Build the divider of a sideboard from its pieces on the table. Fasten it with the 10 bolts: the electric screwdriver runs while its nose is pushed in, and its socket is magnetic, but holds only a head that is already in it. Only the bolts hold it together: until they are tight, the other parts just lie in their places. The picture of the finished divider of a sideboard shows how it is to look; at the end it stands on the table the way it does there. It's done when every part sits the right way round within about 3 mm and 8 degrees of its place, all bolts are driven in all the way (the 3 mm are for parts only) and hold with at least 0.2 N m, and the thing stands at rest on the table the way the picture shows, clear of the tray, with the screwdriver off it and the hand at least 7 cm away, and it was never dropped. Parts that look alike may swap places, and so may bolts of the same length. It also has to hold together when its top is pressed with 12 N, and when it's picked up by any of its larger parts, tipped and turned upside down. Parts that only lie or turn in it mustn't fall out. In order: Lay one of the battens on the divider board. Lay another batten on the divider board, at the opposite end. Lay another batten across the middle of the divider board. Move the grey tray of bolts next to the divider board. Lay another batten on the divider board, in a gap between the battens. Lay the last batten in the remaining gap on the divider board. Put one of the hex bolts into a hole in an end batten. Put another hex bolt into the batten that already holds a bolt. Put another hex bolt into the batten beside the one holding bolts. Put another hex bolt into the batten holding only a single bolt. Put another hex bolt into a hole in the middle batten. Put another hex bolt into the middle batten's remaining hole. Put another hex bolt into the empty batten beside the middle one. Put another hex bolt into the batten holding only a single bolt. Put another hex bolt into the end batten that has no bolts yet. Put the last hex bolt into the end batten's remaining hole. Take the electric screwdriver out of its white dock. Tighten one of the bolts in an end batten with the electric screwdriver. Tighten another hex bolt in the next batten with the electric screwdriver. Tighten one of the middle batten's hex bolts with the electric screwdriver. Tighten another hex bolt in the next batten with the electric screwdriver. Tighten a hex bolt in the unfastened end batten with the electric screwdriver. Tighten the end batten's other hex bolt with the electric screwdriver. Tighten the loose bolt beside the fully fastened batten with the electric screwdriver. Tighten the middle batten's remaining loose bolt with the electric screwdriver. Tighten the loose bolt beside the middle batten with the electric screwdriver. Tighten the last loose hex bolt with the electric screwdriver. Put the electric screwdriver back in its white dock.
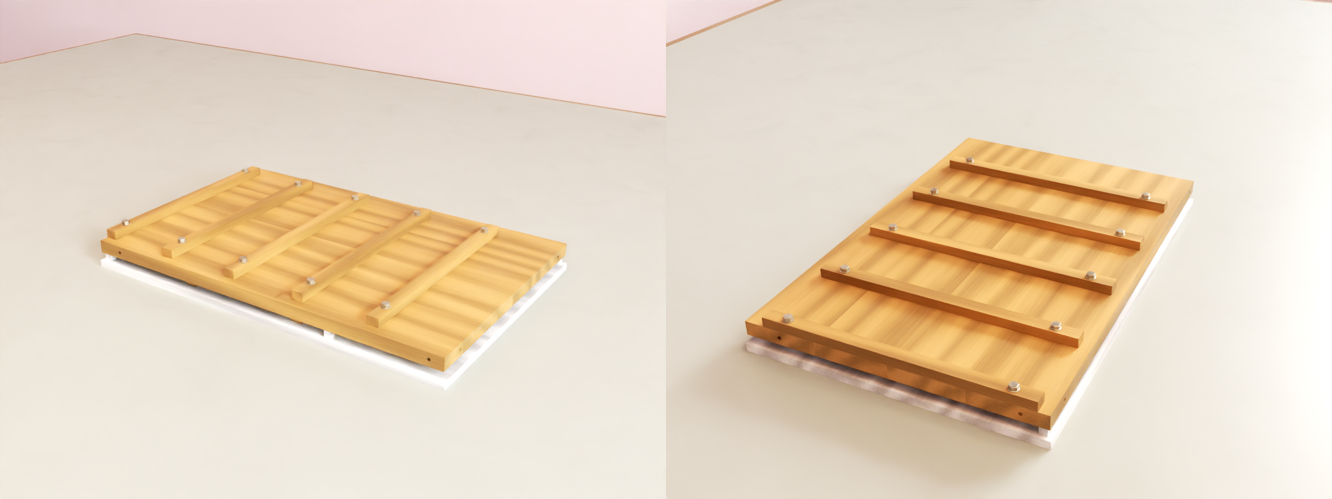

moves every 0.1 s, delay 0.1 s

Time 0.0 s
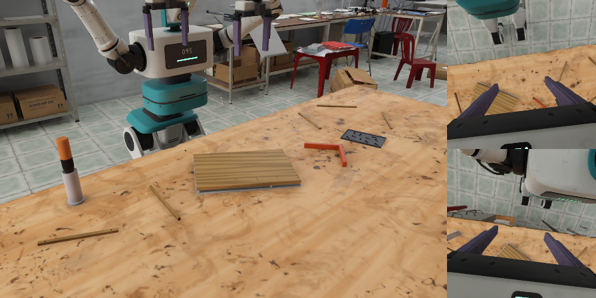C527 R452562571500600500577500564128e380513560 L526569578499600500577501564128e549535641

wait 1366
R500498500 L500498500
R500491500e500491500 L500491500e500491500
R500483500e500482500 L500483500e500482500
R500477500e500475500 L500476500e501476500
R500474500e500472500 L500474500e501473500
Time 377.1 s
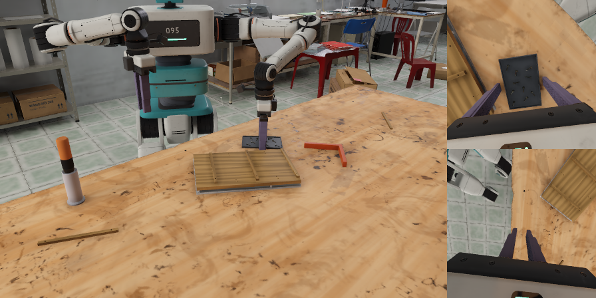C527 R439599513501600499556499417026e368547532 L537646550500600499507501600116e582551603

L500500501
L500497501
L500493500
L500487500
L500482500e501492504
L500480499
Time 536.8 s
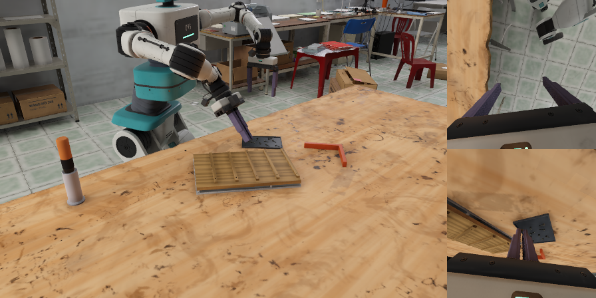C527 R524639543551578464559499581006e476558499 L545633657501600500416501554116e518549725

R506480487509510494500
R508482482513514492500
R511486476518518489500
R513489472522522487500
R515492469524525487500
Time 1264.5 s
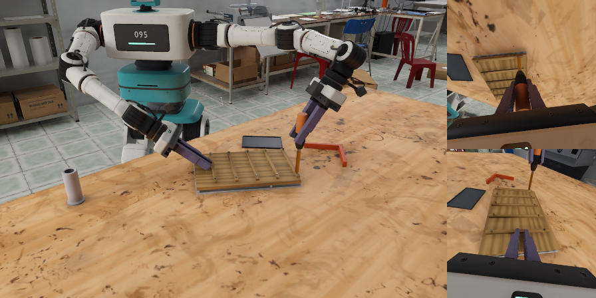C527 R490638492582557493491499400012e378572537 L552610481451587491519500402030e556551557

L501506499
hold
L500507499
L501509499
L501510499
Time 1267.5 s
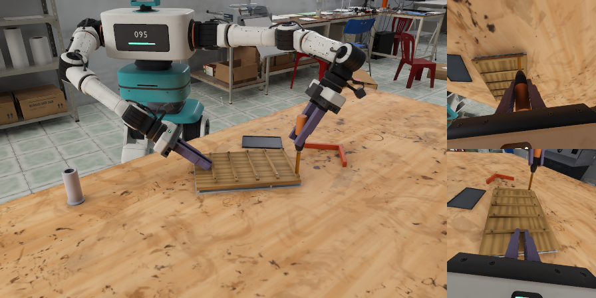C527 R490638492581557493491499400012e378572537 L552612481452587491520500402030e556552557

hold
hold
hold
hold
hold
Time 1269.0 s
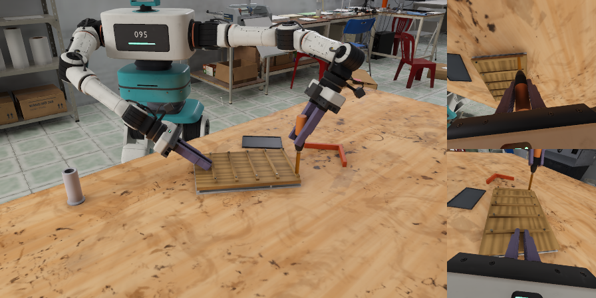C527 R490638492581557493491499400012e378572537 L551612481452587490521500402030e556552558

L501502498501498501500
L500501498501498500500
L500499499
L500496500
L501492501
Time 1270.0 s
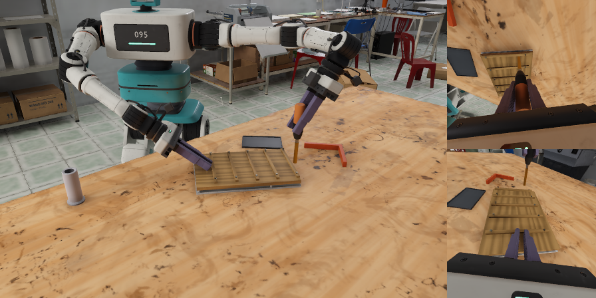C527 R490638491582557493491499400012e378572537 L551605490452587489523500403030e561551567

L494500550501502501500
L495502549501502501500
L495503541501502501500e504519537
Re505500501 L497503532501502501500
L498503518e500510515
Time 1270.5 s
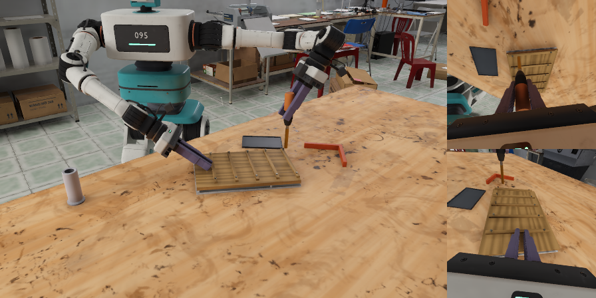C527 R490638491582557493491499400012e378572537 L548605513452587490521500402030e567561593

L499503508
L500503502
hold
hold
hold
L501501499
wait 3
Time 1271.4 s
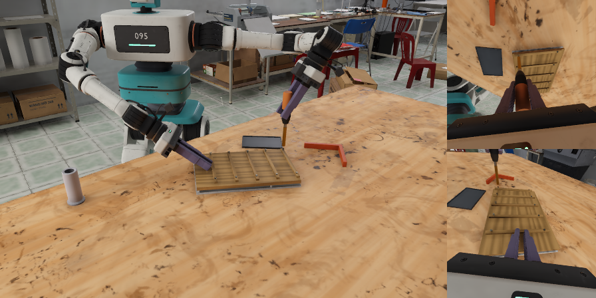C527 R490638492582557493491499400012e378571537 L547606519451587491519501402030e567563598

hold
hold
hold
hold
hold
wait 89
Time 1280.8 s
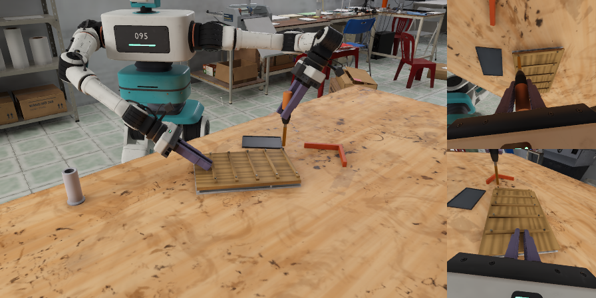C527 R490638492582557493491499400012e378571537 L547606519451587491519501402030e567563598

hold
hold
hold
hold
hold
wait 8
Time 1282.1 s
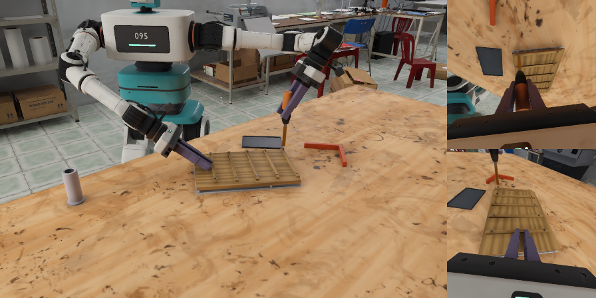C527 R490638492582557493491499400012e378571537 L547606519451587491519501402030e567563598

hold
hold
hold
hold
hold
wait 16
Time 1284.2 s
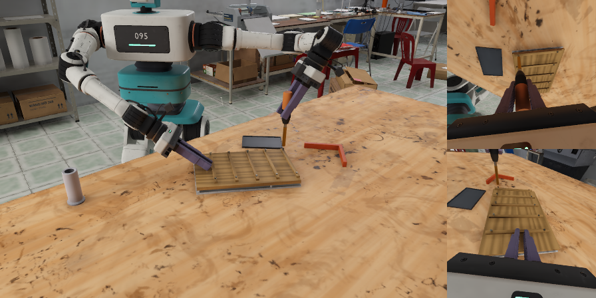C527 R490638492582557493491499400012e378571537 L547606519451587491519501402030e567563598

hold
hold
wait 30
L500502499
L500503499
L501504499
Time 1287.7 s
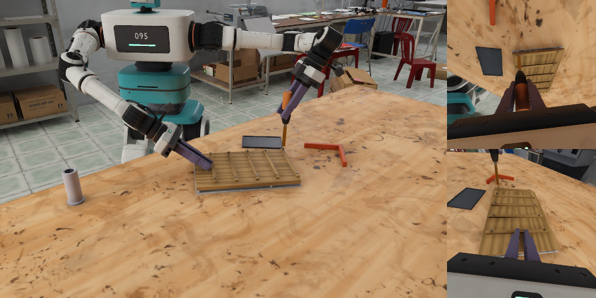C527 R490638492582557493491499400012e378571537 L547606519451587491519501402030e567563598

L501505499
L501506499
L500505499
L500503499
L500502499
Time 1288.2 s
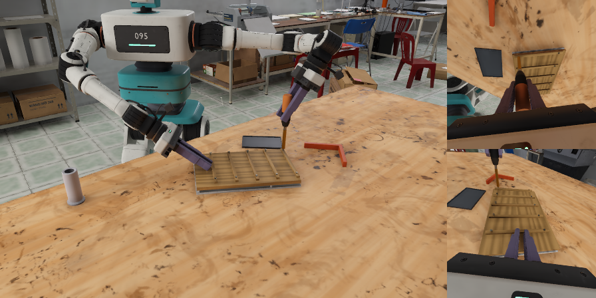C527 R490638492582557493491499400012e378571537 L547609519451587491519501402030e567564598

hold
hold
hold
hold
hold
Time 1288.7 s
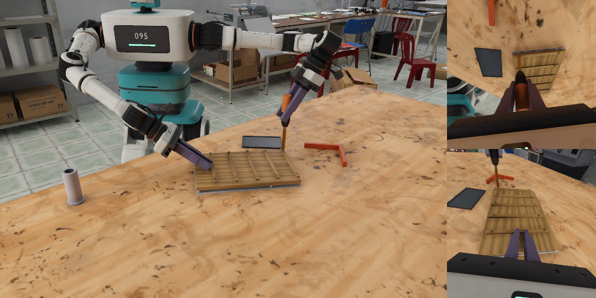C527 R490638492582557493491499400012e378572537 L547609519451587491519500402030e567564598

hold
hold
hold
hold
hold
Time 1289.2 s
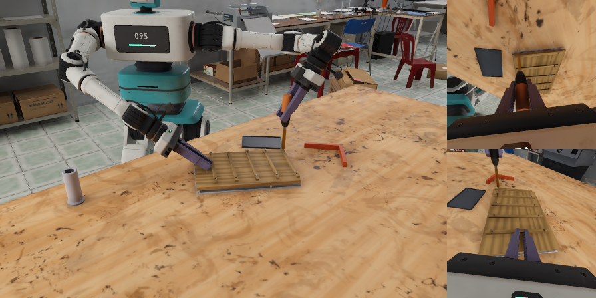C527 R490638492582557493491499400012e378572537 L547609519451587491519500402030e567564598

hold
hold
hold
hold
hold
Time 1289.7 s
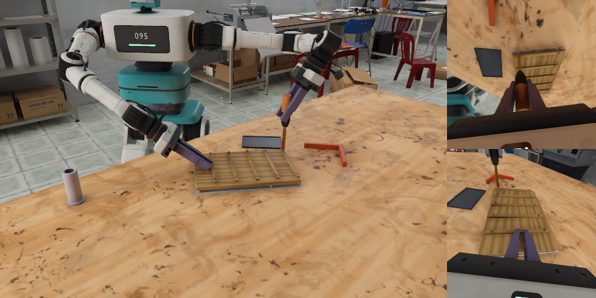C527 R490638492582557493491499400012e378572537 L547609519451587491519500402030e567564598

hold
hold
L501503499
L501504499
L500505499
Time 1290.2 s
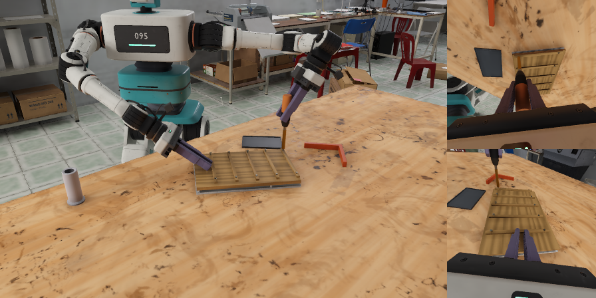C527 R490638492582557493491499400012e378572537 L547609519451587491519500402030e567564598

L500506499
L500506499
L500507499
L500506499
hold
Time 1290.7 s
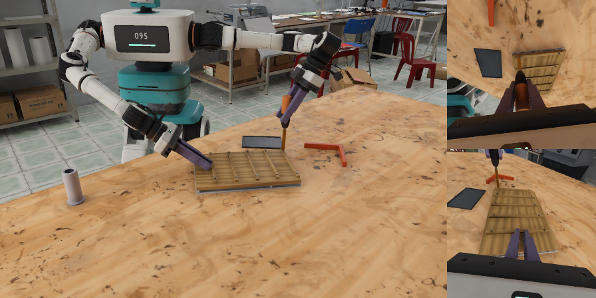C527 R490638492582557493491499400012e378572537 L547610519452587491519500402030e567564598

L500505499
hold
hold
hold
hold
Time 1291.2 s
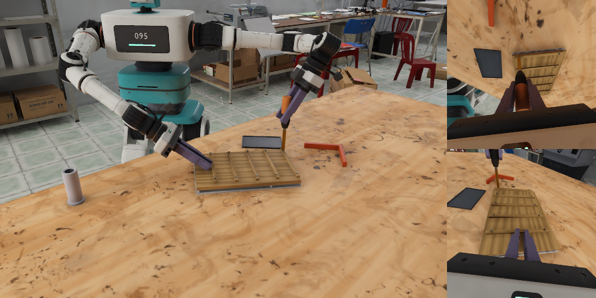C527 R490638492582557493491499400012e378572537 L547610519452587491519500402030e567564598

hold
hold
hold
hold
L500505499
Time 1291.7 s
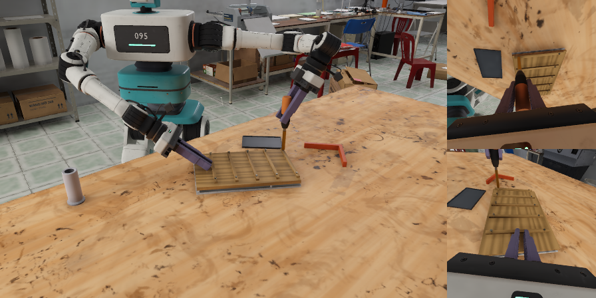C527 R490638492582557493491499400012e378572537 L547610519452587491519500402030e567564598

L500507499
L501508499
L501508499
L501508499
L500509499
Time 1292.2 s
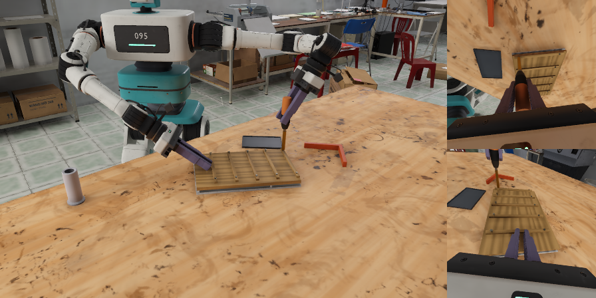C527 R490638492582557493491499400012e378572537 L547611519451587491519500402030e567564598

hold
hold
L500509499
hold
hold
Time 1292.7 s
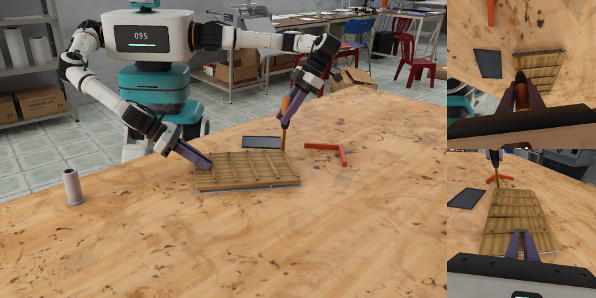C527 R490638492582557493491499400012e378572537 L547611519452587491519500402030e567563598

L501509499
hold
hold
L500509499
hold
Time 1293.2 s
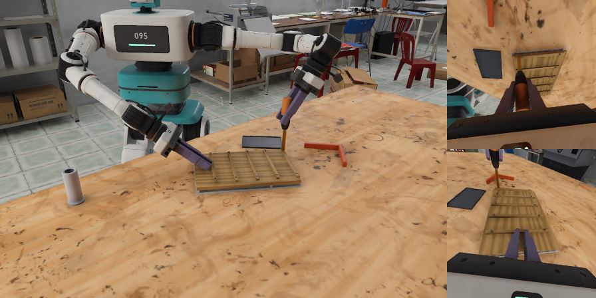C527 R490638492582557493491499400012e378572537 L547611519451587491519500402030e567563598

hold
L501509498
hold
L500509499
L500509499
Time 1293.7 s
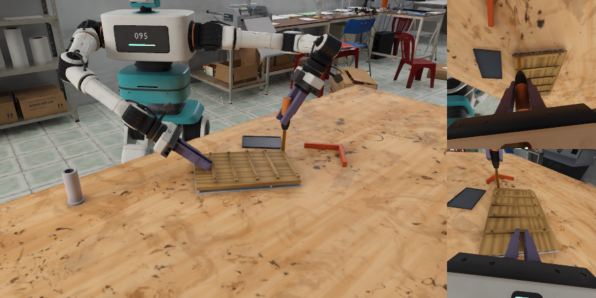C527 R490638492582557493491499400012e378572537 L547611519451587491519501402030e567563598

hold
hold
hold
hold
L500509499
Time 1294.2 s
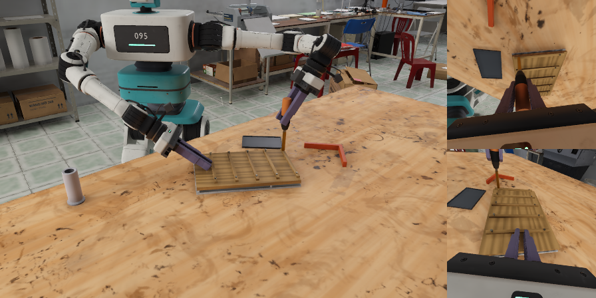C527 R490638492582557493491499400012e378572537 L547612519452587491520501402030e567563599

hold
hold
hold
hold
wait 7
L500508498500498501500
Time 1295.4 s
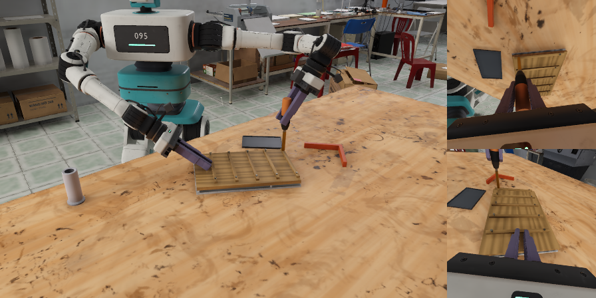C527 R490638492582557493491499400012e378572537 L547612519452587491519501402030e567563598

L501507498500497501500
L501505498
L501503498500498500500
L500501499
L501499499
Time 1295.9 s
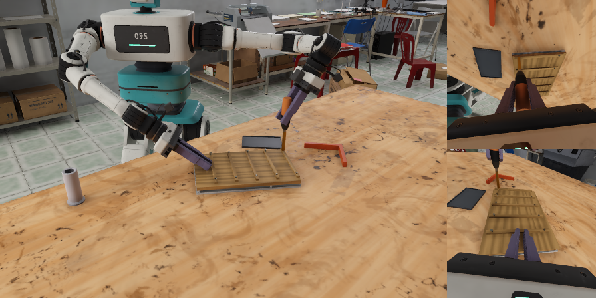C527 R490638492582557493491499400012e378571537 L547611519452587489523501403030e567564599

L501497499
L500495498
L498490498
L493488498
L485491498501501500500
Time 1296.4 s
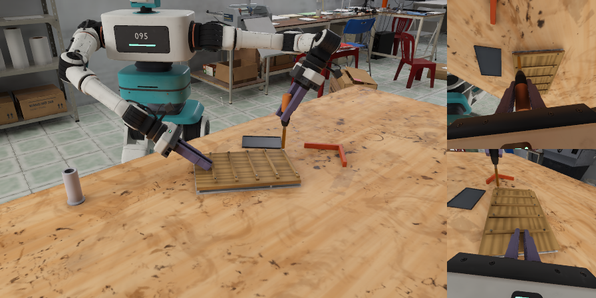C527 R490638491582557493491499400012e378571537 L546608519452587489523500403030e567564599

L476494497501502501500
L471497497500503501500
L474500497e500502497
L481503497500502500500
L490503498
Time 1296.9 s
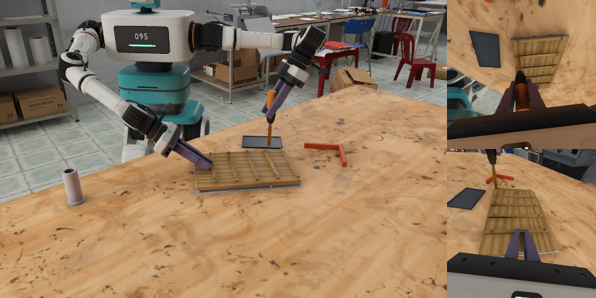C527 R490638491582557493491499400012e378572537 L533606518451587491520501402030e567563598

L496503499
hold
hold
hold
hold
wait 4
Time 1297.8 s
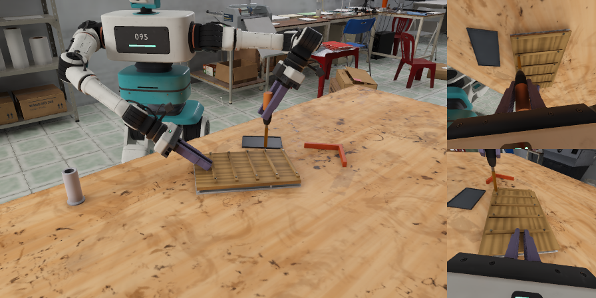C527 R490638491582557493491499400012e378572537 L531606517451587491519501402030e567563597

hold
hold
hold
hold
hold
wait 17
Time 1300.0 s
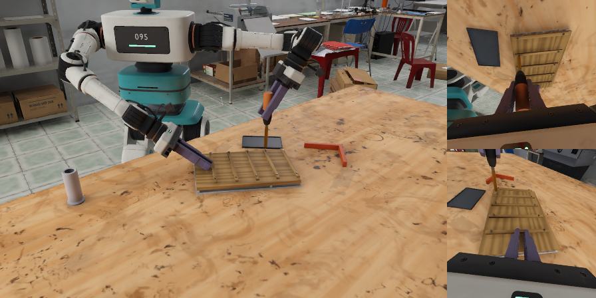C527 R490638491582557493491499400012e378572537 L531606517451587491519501402030e567563597

hold
hold
hold
hold
hold
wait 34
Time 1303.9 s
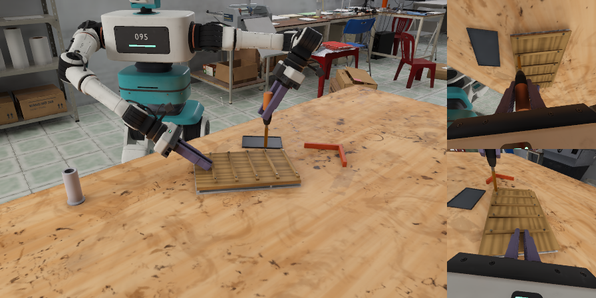C527 R490638491582557493491499400012e378572537 L531606517451587491519501402030e567563597

hold
hold
hold
hold
hold
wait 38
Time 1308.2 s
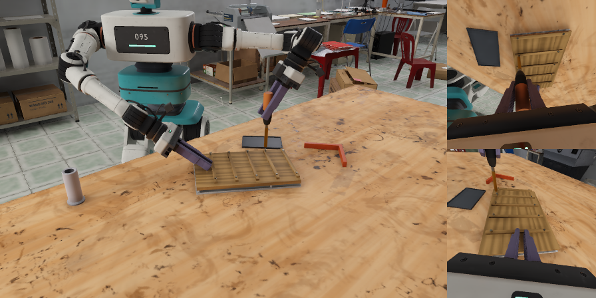C527 R490638491582557493491499400012e378572537 L531606517451587491519501402030e567563597

hold
hold
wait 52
L501502498
L501503498
L501504498
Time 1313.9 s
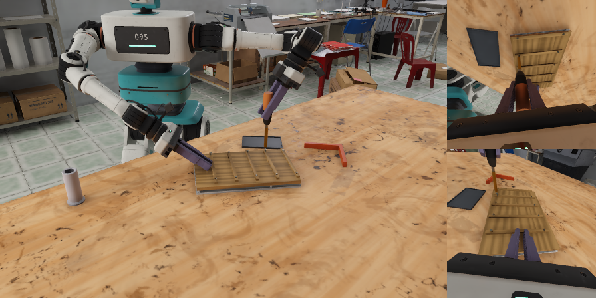C527 R490638491582557493491499400012e378572537 L531606517451587491519501402030e567563597

L501504498
L501505498
L501504499
L501503499
L501502499
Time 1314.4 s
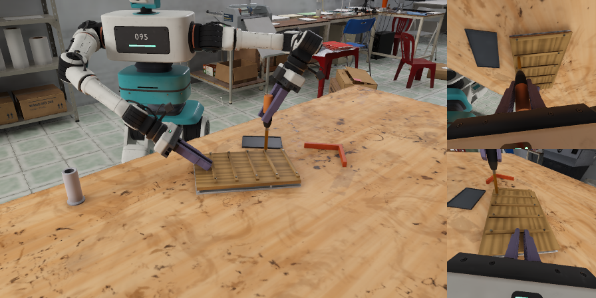C527 R490638491582557493491499400012e378572537 L532608517451587491519501402030e567563597

hold
L501501499
hold
hold
hold
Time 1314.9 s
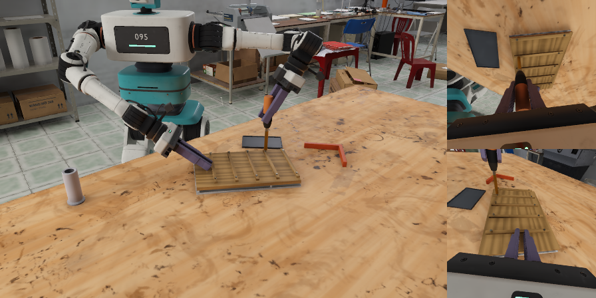C527 R490638491582557493491499400012e378572537 L532609517451587491519501402030e567563597

hold
hold
hold
hold
hold
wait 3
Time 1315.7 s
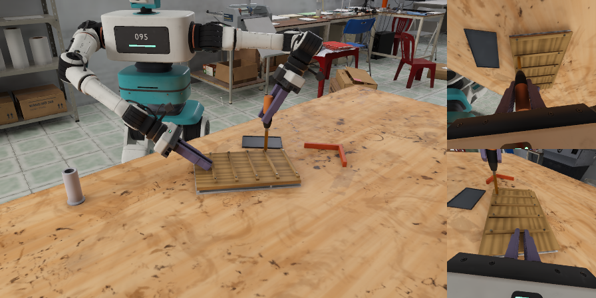C527 R490638491582557493491499400012e378572537 L532609517451587491519501402030e567563597

hold
hold
hold
L501502499
hold
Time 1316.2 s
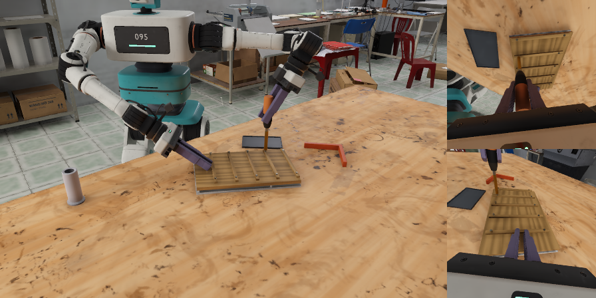C527 R490638491582557493491499400012e378572537 L532609517451587491519501402030e567563597

L500504499
L500506499
L500507499
L500508499
L500509499
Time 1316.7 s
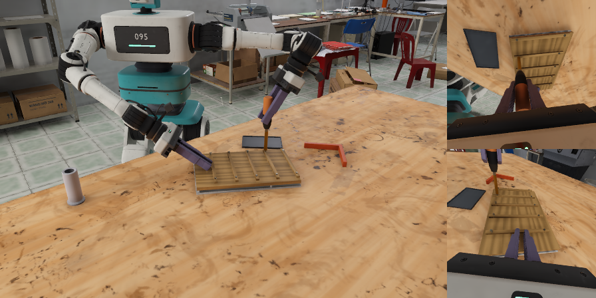C527 R490638492582557493491499400012e378572537 L531610517451587491519501402030e567563597

L501509499
L501509499
L501510499
hold
hold
